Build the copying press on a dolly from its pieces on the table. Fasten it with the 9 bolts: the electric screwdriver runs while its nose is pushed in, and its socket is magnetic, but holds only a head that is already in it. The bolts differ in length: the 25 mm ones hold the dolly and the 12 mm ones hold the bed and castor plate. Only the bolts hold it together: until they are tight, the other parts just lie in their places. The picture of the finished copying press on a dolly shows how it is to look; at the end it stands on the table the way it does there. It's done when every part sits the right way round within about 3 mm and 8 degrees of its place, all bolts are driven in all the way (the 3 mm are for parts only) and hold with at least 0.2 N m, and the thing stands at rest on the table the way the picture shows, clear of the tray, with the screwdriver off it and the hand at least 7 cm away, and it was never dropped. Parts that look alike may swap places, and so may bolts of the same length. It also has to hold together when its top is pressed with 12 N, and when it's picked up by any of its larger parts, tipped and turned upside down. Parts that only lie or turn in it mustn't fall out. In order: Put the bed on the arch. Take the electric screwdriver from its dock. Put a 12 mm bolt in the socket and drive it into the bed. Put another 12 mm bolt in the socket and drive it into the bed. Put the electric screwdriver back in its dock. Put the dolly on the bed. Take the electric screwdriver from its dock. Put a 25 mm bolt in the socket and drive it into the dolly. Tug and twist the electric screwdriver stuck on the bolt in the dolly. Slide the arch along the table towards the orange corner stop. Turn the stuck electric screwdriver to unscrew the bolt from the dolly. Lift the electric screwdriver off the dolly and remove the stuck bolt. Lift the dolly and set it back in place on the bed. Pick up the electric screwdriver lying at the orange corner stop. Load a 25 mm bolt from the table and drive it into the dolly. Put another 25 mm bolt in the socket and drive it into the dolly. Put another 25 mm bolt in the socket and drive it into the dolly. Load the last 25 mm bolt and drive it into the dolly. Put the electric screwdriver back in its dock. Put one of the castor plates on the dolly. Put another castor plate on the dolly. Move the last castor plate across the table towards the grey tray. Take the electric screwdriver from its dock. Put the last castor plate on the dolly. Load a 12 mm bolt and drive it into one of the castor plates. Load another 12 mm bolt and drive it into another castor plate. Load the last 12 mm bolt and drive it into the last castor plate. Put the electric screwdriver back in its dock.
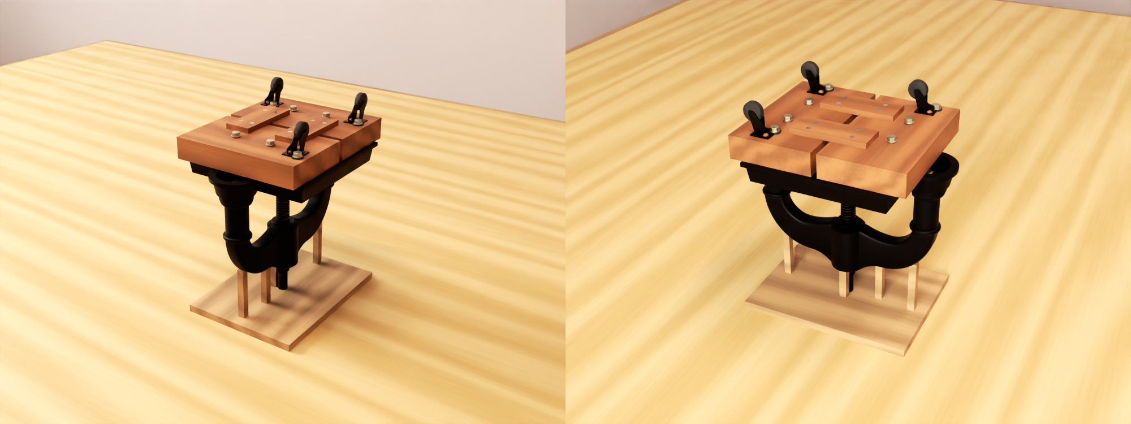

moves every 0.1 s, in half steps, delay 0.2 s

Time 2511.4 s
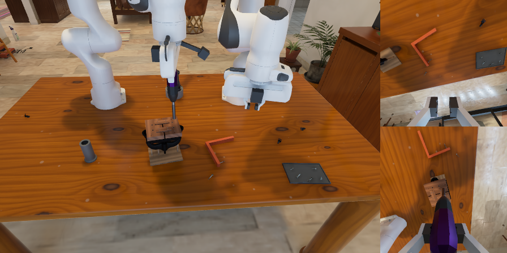C539 R485573404501600499497499400032e405500492 L551601400500600501598500479014e564499507

R402502499 L449578466497522500500
R404504501 L449580466499522501500
R405502499 L450580465499520501500
R407500498 L452580466499520501500
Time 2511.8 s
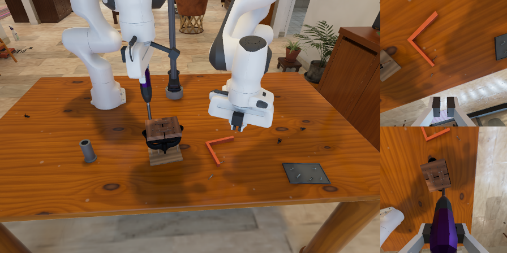C539 R465574404501600499497499400032e402498505 L540618393501600501593500463009e571504488

R408500496 L453582468499522501500
R408502496 L457582469499522501500
R408502496 L462580473497520500500
R407500498 L469576478497518500500
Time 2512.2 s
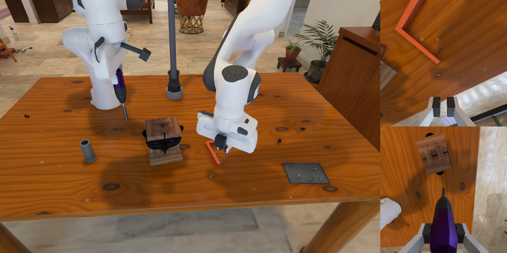C539 R444575403501600499497499400032e400498513 L530635386500600501586501448009e574515469

R405500499e500502523 L474570483499516501500e497554452
R408500499 L484556487499512501500
R414502499 L491542492497508500500
R425502499 L494526494
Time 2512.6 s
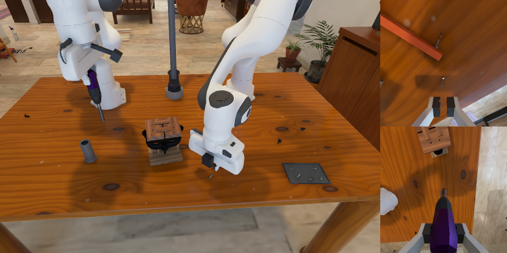C539 R424575403501600500497500400032e399499518 L522651381500600501578501437009e573527457

R442500499 L500516497
R462498499
R477500500
R489500500 L500500500
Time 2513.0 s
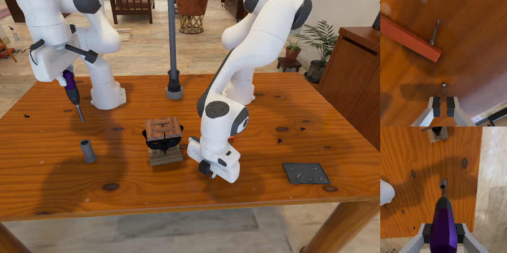C539 R408576403501600500496500400032e398499520 L521658380500600500575500434009e572532453

hold
hold
hold
hold
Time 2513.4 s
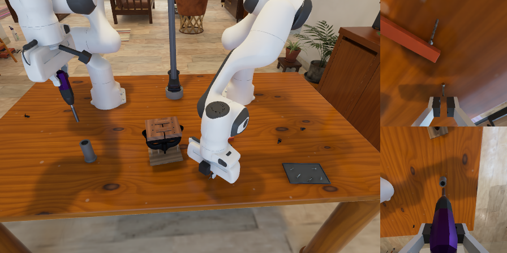C539 R405576403501600500496500400032e398499520 L521658380500600500575500434009e572532453

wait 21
L500502500
L500506500
L499512501
L500514500
L500512500
L500510500
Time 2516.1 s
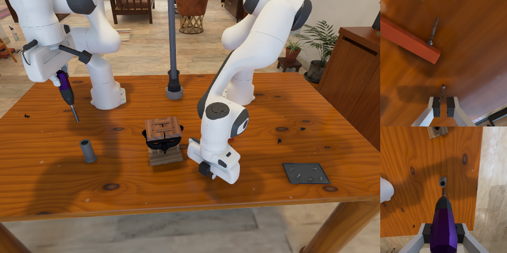C539 R405576403501600500496500400032e398499520 L521659380500600500575500434009e572532452

L499508501
L500506500
L500504497
hold
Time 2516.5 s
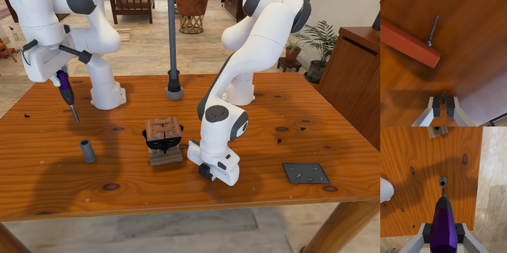C539 R405576403501600500496500400032e398499520 L521662380500600500575500434009e571534451

hold
L500500500
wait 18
L500500500500500500496
hold
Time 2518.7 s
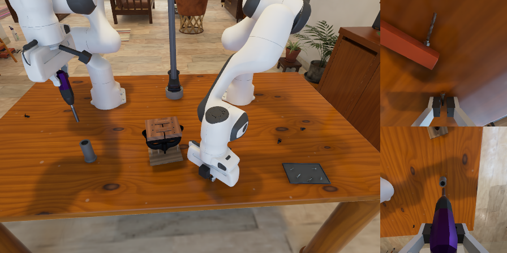C539 R405576403501600500496500400032e398499520 L521663380500600500575500434009e571534451

L500500500500500500497
hold
hold
L500500500500500500497
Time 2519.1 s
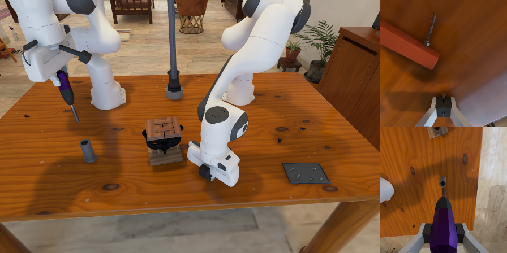C539 R405576403501600500496500400032e398499520 L521663380500600500575500434002e571534451

hold
L500496500
L500490500
L499482499
L500480500
L500482503
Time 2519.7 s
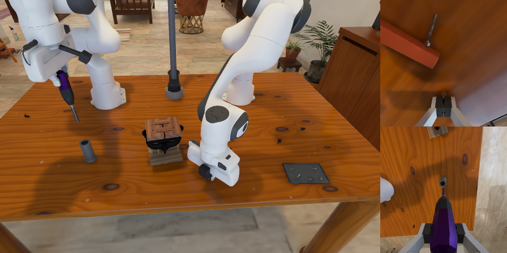C539 R405576403501600500496500400032e398499520 L521661380500600500575500434001e572533452

L501486501
hold
hold
hold
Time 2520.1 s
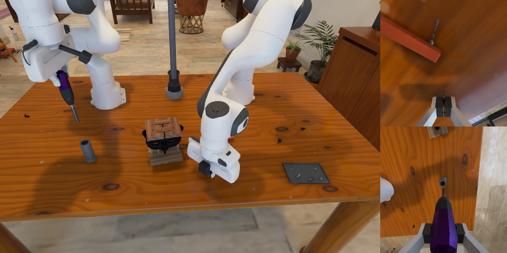C539 R405576403501600500496500400032e398499520 L521658380500600500575500434001e572531453

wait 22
L500498500501500501500
L500494500
L500488500504496504500
L499482501507490507500
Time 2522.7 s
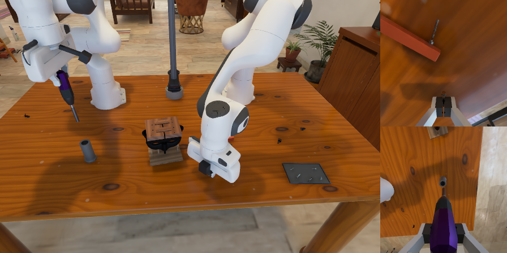C539 R405576403501600500496500400032e398499520 L521657380500600500575500434001e572531453

L501480501510484510500
L501478504514482514500
L503476506518478515500
L506476506521476515500
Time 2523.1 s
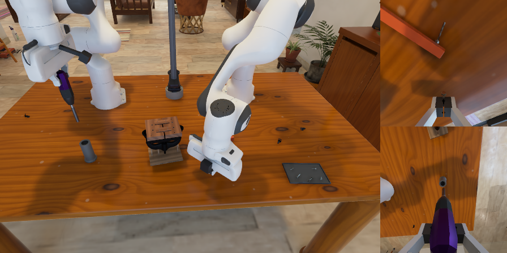C539 R405576403501600500496500400032e398499520 L521654380495600505580507440001e575530454

L504476507521476515500
L504478507521476515500
L503478508524476515500
L506478508526476514500
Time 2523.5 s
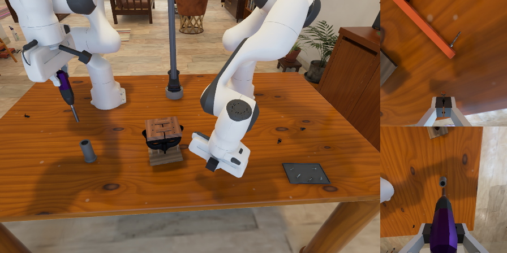C539 R405576403501600500496500400032e398499520 L522649382482597517587524457001e581530455

L506478508526476514500
L503478508527478513500
L504478510526478511500e527510498
L506478511527478510500
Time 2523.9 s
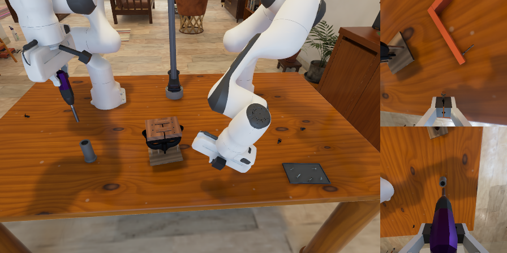C539 R405576403501600500496500400032e398499520 L523644384466589530590541482001e587531455

L509478511528478511500
L509478511530480510500
L509478511530482510500
L507478513531482508500
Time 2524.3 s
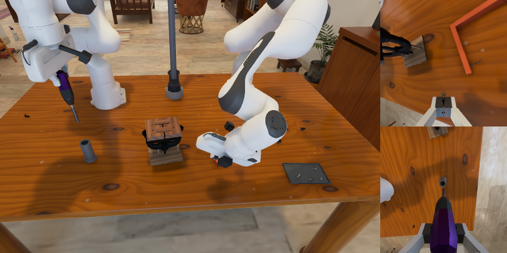C539 R405576403501600500496500400032e398499520 L524639386455580539588548503001e591532456

L507478513531482508500
L507478513531484508500
L506478511533486507500
L506478511534486505500
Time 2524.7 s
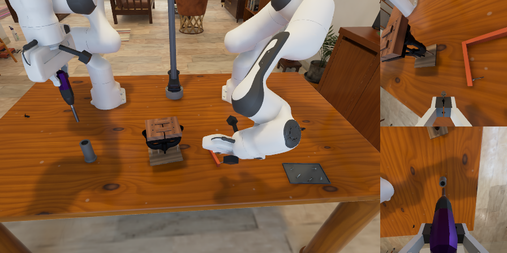C539 R405576403501600500496500400032e398499520 L525634389443566550582550529001e596534456

L504480513534486505500
L506478514533488507500
L504478516534490505500
L503478514535490504500
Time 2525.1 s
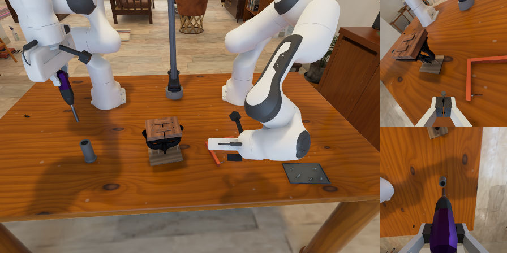C539 R405576403501600500496500400032e398499520 L526629392435550557576543549001e598537455

L502480516535490504500
L502480516534492505500
L500480517537494505500
L497482517537494505500e517522494
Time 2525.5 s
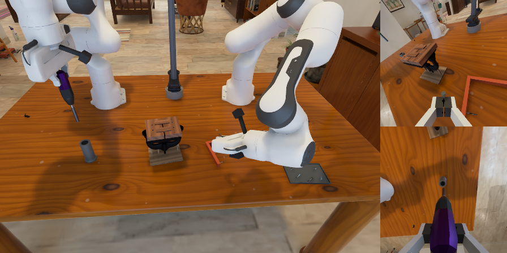C539 R405576403501600500496500400032e398499520 L527625395429535562571532563001e600539454

L494484517535494504500
L493486516534496503500
L487486518531498503500
L483486520525498503500
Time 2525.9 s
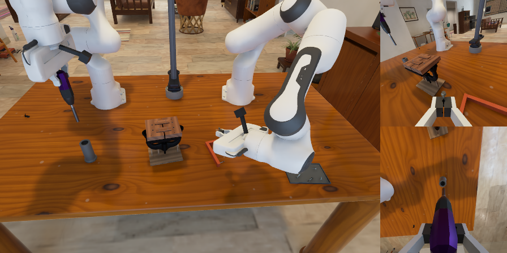C539 R405576403501600500496500400032e398499520 L526621398425516565566515573001e603543453

L480488520518500504500
L480490520511500503500
L485494516506500500500
L489496509
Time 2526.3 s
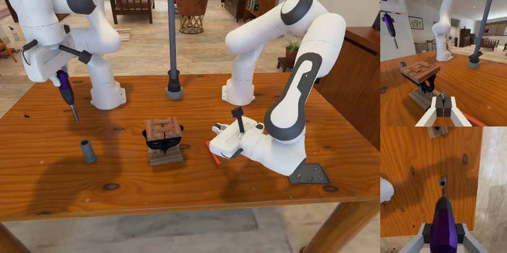C539 R405576403501600500496500400032e398499520 L523618402424502565565502576001e603544453

hold
L499498501
hold
hold
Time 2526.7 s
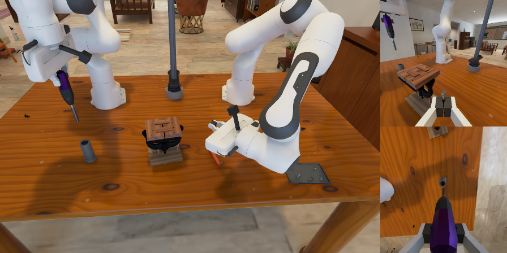C539 R405576403501600500496500400032e398499520 L520617405424500565565500576001e602543453

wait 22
R503498500
R511496500
R524494501
R541490501
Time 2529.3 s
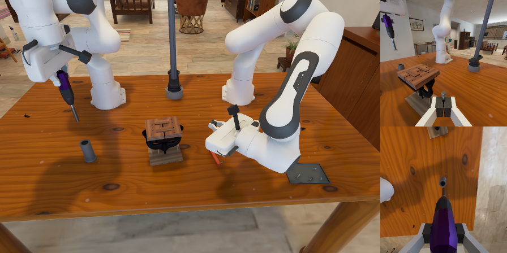C539 R405576403501600500496500400032e398499520 L521617405424500565565500576001e603543453

R558488501
R576486502
R588482502
R595480504
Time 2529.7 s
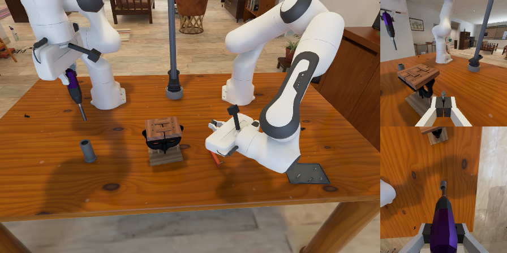C539 R415574403500600500496500400032e398499520 L521617405424500565565500576001e602543453

R598478504
R599480502
R599478499
R599484499
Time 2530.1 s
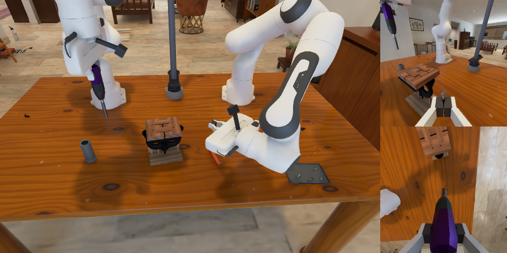C539 R436570404500600500496500400032e399498516 L521617405424500565565500576001e602543453

R599486499
R598486501
R598484504
R596486502
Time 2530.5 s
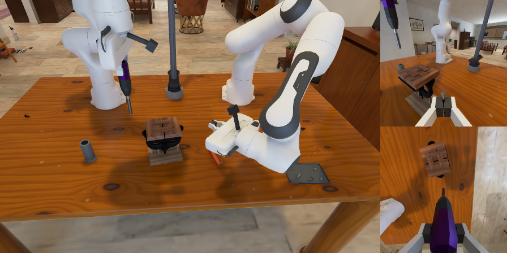C539 R455568404500600500496500400032e401498510 L521617405424500565565500576001e602543453

R598488501
R596488499
R598486501
R598486501
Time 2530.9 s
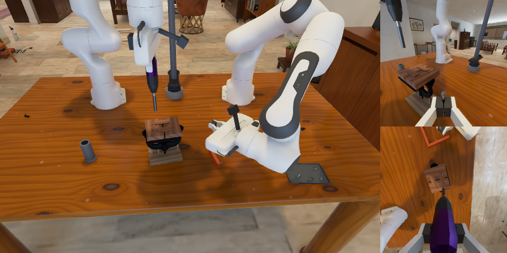C539 R476565404500600500496500400032e404499500 L521617405424500565565500576001e602543453

R598490501
R596496499
R593504499
R586512501e534536435
